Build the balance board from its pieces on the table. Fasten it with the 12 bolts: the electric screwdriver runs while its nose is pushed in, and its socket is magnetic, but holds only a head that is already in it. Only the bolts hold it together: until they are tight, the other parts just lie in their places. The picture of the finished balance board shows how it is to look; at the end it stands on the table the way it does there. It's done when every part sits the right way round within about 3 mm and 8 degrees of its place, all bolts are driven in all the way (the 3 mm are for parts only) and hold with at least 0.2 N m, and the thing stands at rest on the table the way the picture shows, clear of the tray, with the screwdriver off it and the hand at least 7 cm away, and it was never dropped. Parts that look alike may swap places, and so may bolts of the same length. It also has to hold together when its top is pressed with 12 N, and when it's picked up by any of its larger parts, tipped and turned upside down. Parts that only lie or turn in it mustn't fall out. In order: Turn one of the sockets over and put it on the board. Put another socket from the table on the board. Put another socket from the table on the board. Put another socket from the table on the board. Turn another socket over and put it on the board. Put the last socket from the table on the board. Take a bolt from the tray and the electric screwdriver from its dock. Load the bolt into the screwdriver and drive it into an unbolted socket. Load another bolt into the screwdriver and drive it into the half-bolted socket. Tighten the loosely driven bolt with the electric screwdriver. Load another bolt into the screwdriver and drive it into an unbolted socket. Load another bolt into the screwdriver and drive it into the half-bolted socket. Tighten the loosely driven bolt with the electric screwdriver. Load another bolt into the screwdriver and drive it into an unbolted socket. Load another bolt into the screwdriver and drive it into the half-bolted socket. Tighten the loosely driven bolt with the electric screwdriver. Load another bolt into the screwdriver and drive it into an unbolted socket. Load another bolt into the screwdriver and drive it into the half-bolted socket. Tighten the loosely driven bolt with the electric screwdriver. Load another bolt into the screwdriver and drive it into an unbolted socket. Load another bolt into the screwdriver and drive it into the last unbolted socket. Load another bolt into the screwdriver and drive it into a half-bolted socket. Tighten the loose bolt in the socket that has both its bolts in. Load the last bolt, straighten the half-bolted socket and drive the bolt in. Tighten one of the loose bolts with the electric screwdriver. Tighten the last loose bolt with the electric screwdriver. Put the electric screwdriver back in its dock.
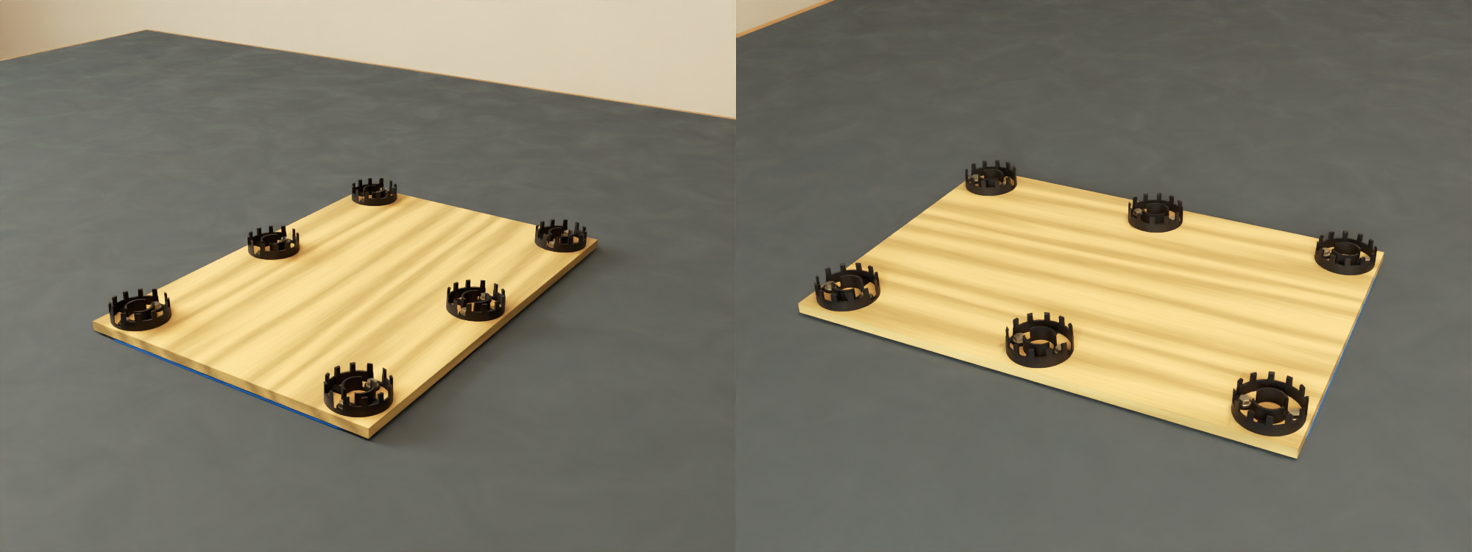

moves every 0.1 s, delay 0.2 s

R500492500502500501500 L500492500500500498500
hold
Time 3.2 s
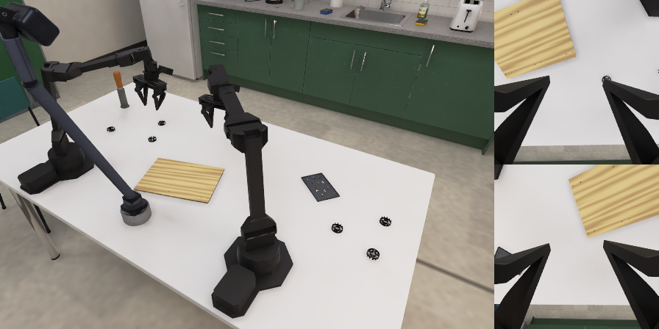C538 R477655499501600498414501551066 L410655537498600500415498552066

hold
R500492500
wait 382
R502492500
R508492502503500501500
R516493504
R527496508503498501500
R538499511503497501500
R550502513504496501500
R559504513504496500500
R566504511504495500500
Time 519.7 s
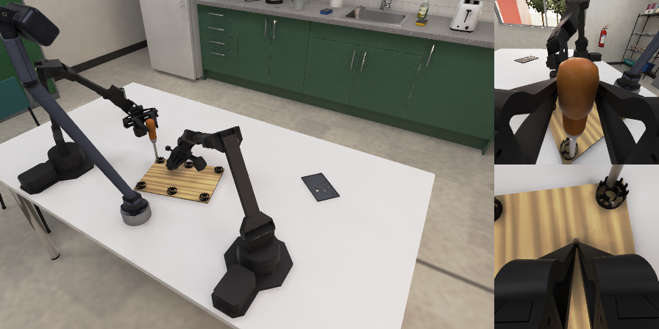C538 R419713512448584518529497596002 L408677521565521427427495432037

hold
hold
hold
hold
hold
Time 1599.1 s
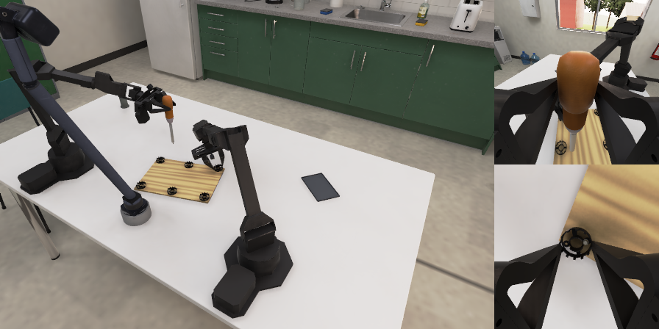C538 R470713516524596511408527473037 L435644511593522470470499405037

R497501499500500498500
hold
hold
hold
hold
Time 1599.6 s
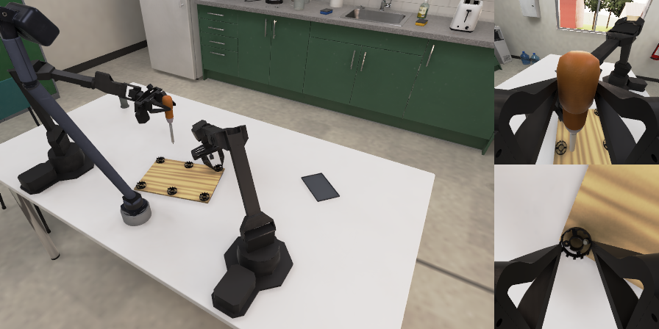C538 R470712516526596511408528473036 L435644511593522470470499405037

hold
hold
hold
hold
hold
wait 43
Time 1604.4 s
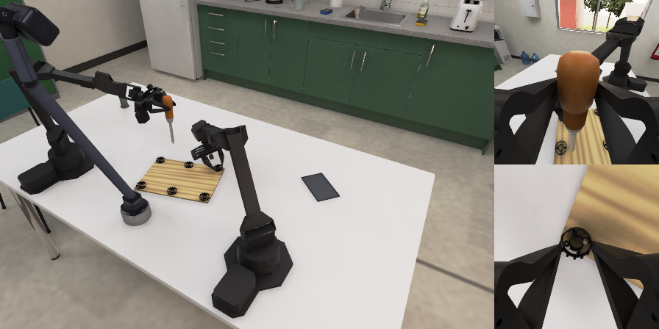C538 R470712516526596511408529473036 L435644511593522470470499405037

R494501498500499500500
R488502496500497500500
R481502493500496501500
R475502491500494501500
R468502488500493501500
R462502485500491502500
R455502482500490502500
R448502478500489502500
R444502476
R443502476
R443502475
R443502475499489503500
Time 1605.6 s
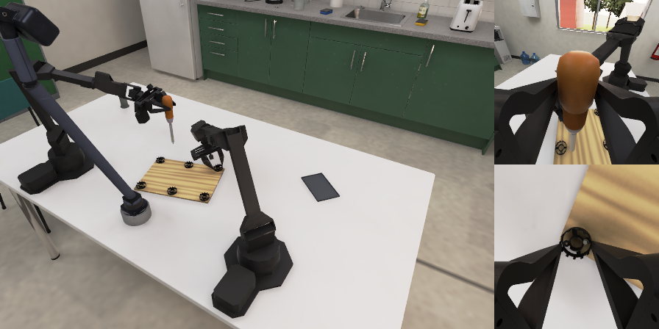C538 R469712517528595512409530473036 L435644511593522470470499405037

hold
R443502475499489503500
hold
hold
hold
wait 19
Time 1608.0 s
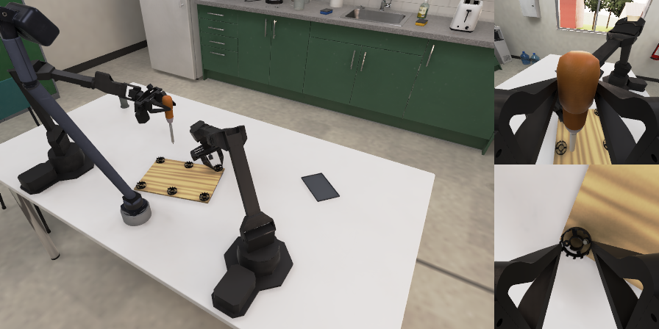C538 R469712517529595512409531473036 L435644511593522470470499405037

hold
hold
hold
hold
hold
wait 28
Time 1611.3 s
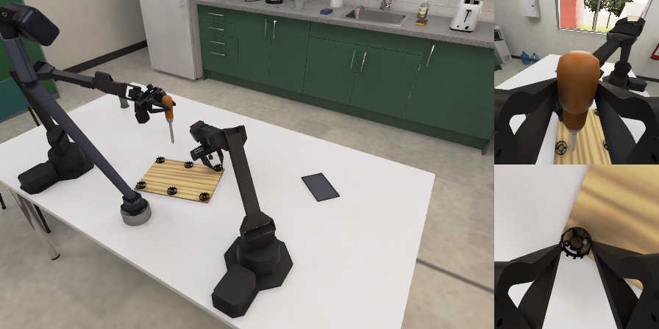C538 R469712517529595512409531472036 L435644511593522470470499405037

hold
hold
hold
hold
hold
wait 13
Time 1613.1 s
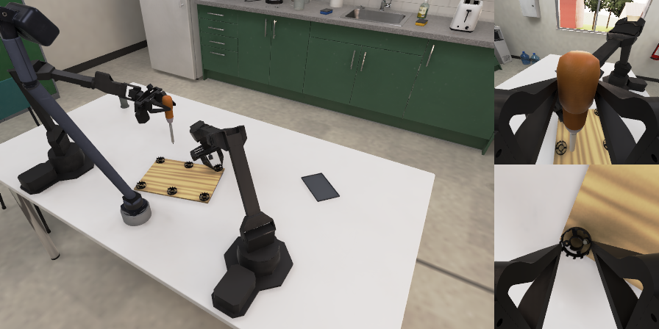C538 R469712517529595512409531472036 L435644511593522470470499405037

hold
hold
hold
hold
hold
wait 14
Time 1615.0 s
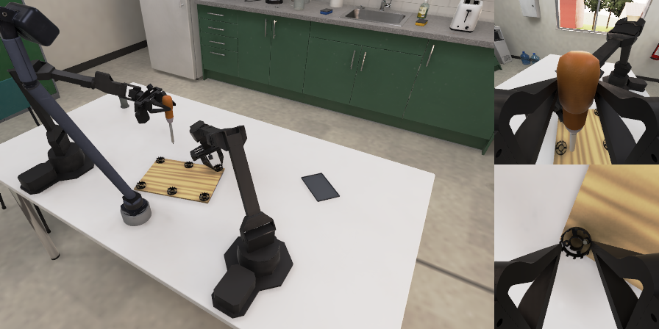C538 R469712517529595512409531472036 L435644511593522470470499405037

hold
hold
hold
hold
hold
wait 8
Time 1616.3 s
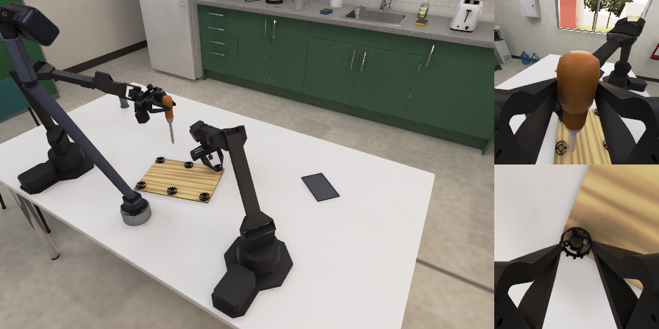C538 R469712517529595512409532472036 L435644511593522470470499405037

hold
hold
hold
hold
hold
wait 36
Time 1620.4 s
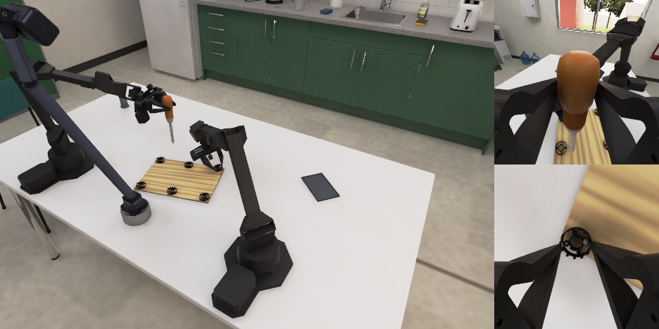C538 R469712517529595512409532472036 L435644511593522470470499405037

hold
hold
hold
hold
hold
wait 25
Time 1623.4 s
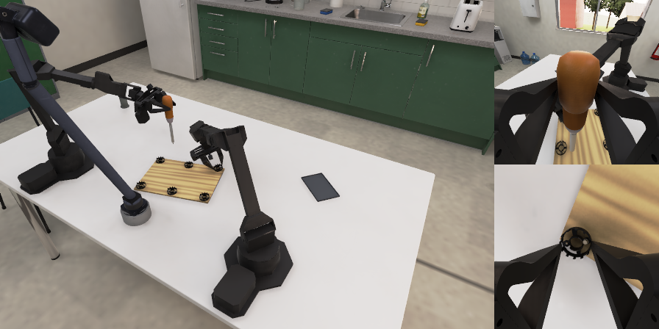C538 R469712517529595513409532472036 L435644511593522470470499405037

hold
hold
hold
hold
hold
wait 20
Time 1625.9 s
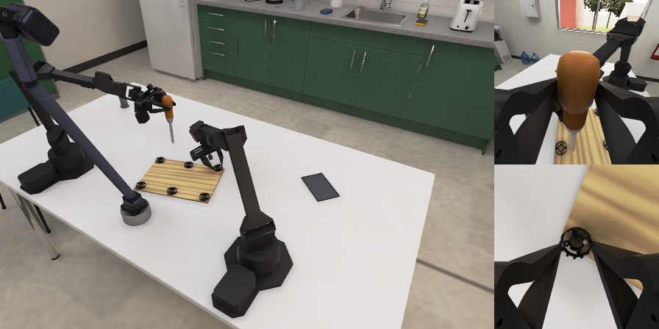C538 R469712517529595513409532472036 L435644511593522470470499405037

hold
hold
hold
hold
hold
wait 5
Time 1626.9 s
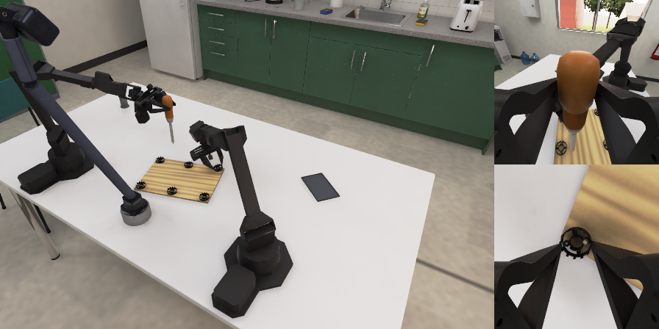C538 R469712517529595513409532472036 L435644511593522470470499405037

hold
hold
hold
hold
hold
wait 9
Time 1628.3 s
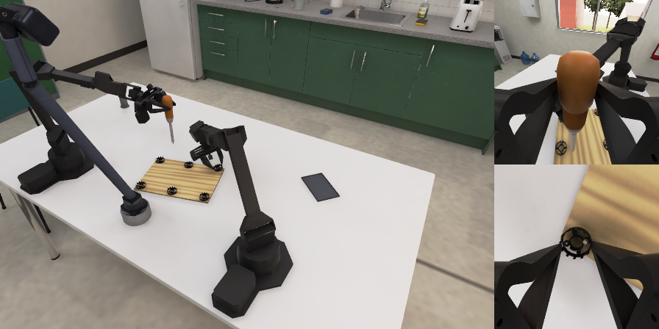C538 R469712517529595513409532472036 L435644511593522470470499405037

hold
hold
hold
hold
hold
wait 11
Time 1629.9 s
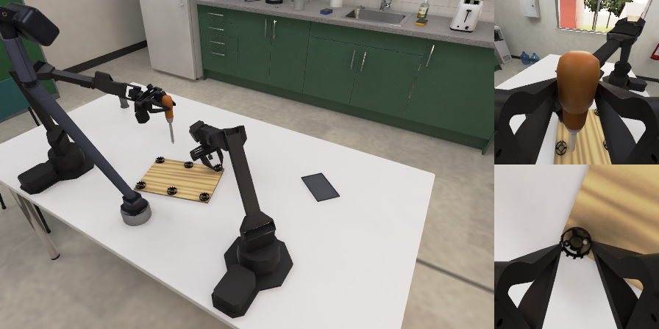C538 R469712517529595513409532472036 L435644511593522470470499405037

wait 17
R445503475
R451502478499491504500
R459501482499492504500
R466501486499494503500
R473500489499496503500
R480499493499497503500
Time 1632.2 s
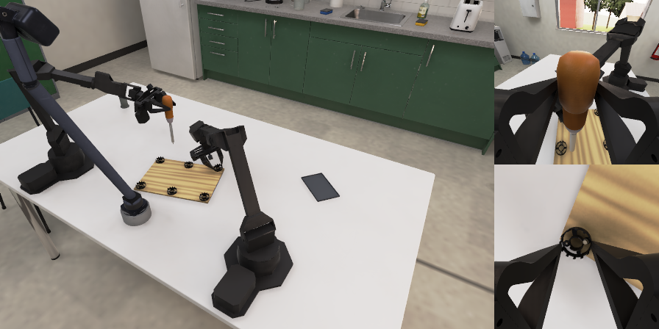C538 R469712517530595513409532472036 L435644511593522470470499405037

R487498496499498503500
R494497499499500503500
R500496502
R501496502500501503500
R501496502
hold
